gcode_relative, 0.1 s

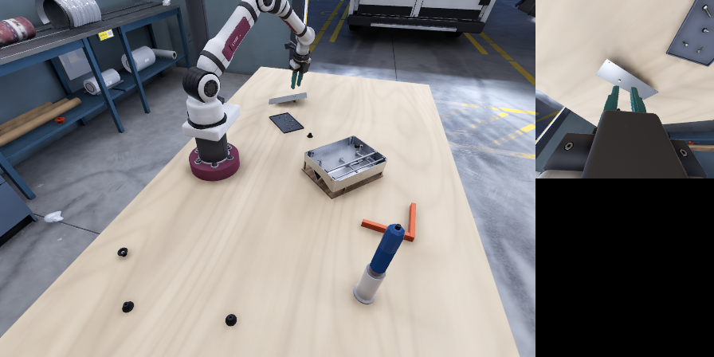R 162 523 107, -16 35 -92, -64 -75 -17, 20. Camera 400 -648 591, -23 71 -66, 95 30 0

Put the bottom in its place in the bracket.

G91 G1 X-3.6 Y7.3 Z-6.1 A0.3 B0.2 C-0.6 S20.5
